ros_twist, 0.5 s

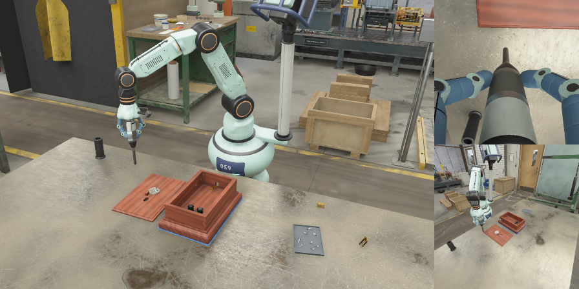R 373 -310 208, 0 1 -100, 88 -48 0, 29, tips 0 -25 145, 21 12 145, -16 9 144. Base. Camera 1561 565 907, -82 -34 -45, -39 92 2

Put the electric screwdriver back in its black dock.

twist: {linear: {x: -0.078, y: -0.200, z: 0.044}, angular: {x: -0.01, y: -0.01, z: -0.43}}
gripper: {position: 0.014}
thumb: {thumb_x: 0.000, thumb_y: 0.000, thumb_z: 0.000}
index: {index_x: 0.000, index_y: 0.000, index_z: 0.000}
middle: {middle_x: 0.000, middle_y: 0.000, middle_z: 0.000}
cmd_vel: {linear: {x: 0.000, y: 0.000}, angular: {z: 0.000}}
